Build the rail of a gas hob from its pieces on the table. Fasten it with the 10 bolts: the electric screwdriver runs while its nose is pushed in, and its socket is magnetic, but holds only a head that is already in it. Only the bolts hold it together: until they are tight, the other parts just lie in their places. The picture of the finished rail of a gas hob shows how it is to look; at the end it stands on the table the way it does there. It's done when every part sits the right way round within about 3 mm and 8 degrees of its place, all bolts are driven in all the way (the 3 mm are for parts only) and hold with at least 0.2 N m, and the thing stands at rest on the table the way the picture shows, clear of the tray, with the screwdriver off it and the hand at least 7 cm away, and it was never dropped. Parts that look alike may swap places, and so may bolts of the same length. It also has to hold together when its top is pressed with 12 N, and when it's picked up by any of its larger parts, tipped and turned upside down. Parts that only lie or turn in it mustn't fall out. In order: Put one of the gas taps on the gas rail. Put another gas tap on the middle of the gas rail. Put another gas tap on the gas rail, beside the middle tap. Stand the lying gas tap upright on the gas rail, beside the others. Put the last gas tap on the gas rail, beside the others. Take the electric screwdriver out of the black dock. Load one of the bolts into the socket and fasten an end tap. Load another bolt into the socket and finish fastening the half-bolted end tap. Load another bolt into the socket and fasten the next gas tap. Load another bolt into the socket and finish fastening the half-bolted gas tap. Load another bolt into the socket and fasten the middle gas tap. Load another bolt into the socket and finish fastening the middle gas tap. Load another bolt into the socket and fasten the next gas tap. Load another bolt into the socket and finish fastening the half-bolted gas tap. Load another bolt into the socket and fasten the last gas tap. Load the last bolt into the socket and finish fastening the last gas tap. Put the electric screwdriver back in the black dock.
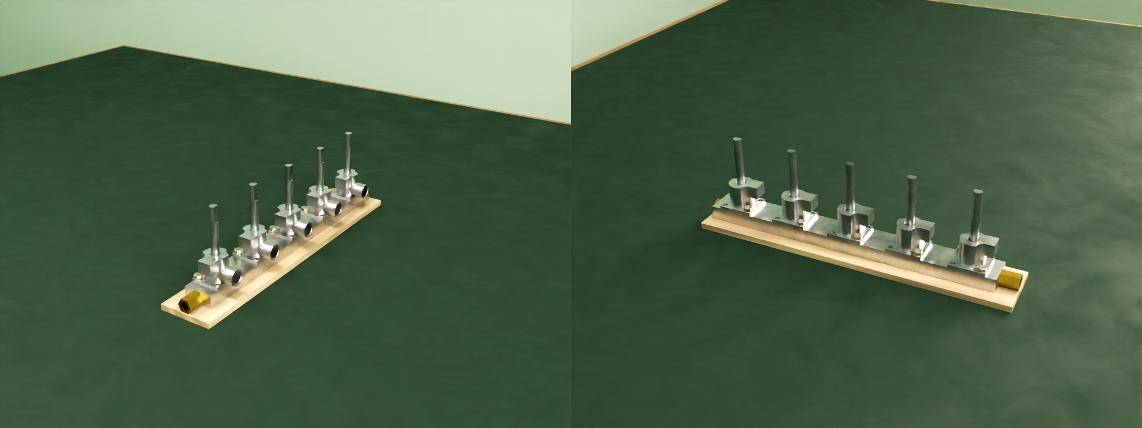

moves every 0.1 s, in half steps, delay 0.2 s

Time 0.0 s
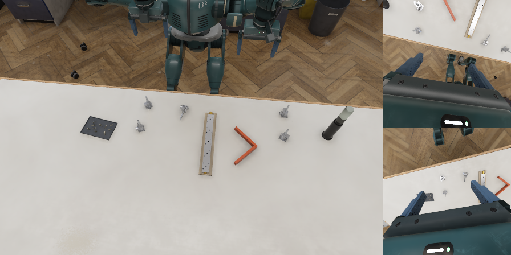C559 R455665458499600503599501487110e399646496 L550669431500600502401499512110e590648485

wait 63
B507500500
B521500500
B537500500
B548500500
B551500500
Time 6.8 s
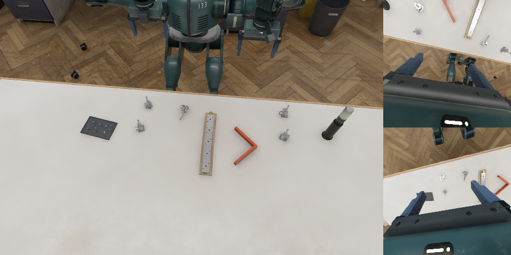C559 R455665456499600502599501487110e399646493 L549668428500600502401499512110e590648481

B548500500
B539500500
B523500500
hold
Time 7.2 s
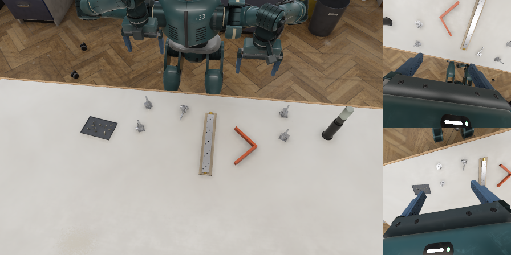C559 R452665431500600503599501487110e396646467 L546669403500600502401499512110e586648456

hold
hold
hold
hold
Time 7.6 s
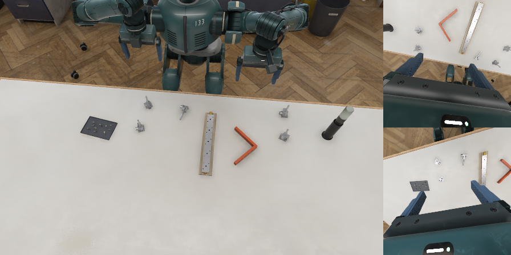C559 R451665428499600503599501487110e395646465 L546669400500600502401499512110e586648454

hold
hold
hold
hold
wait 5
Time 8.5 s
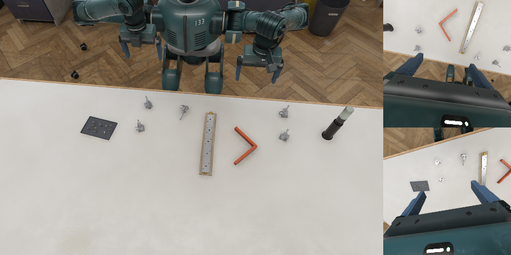C559 R451665428499600503599501487110e395646466 L546669400500600502401499512110e586648454

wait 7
L500500500500500500460
L508512499500502500460
L522530495500506500460e521510508
L538552494500512500460
L547566493500516500460
L553576492500516500460
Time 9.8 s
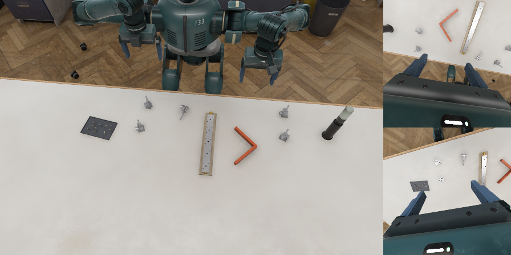C559 R451665428499600503599501487110e395646466 L548672400500600502401500514087e588649455

L557580491500518500460
L557578491500518500466e538540518
L555576492500518500500
L557576489500518500500
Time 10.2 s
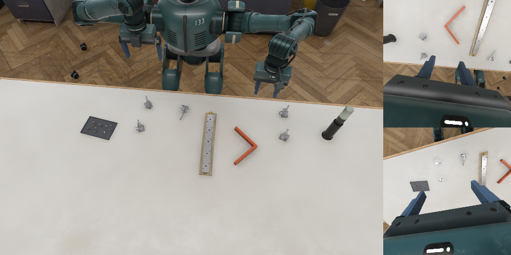C559 R451665428499600503599501487110e395646466 L559688398500600502403500526051e598658457

L557578489500518500500
L555578492500516500500
L555578492500516500500e522530516
L555578490500518498500
